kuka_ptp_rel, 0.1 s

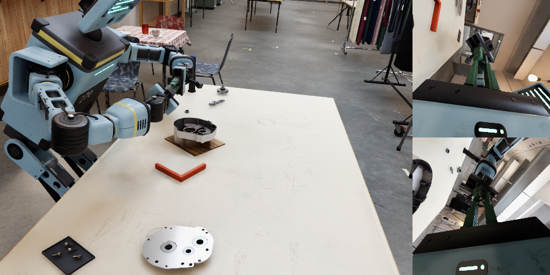R joints 109 51 -86 118 -7 22 130, 451 -11 992, 0 100 0, -71 0 70, 16. L joints 106 52 -83 118 -11 24 0, 449 17 993, 0 -100 0, 0 0 100, 16. Torso joints 327. Base. Camera 817 -1297 1446, -15 89 -44, 98 19 5

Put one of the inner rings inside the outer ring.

R: GRIP(0.0)
L: PTP_REL {A1 0.09, A2 0.01, A3 -0.01, A4 0.02, A5 -0.01, A6 -0.01, A7 0.09}
L: GRIP(30.9)
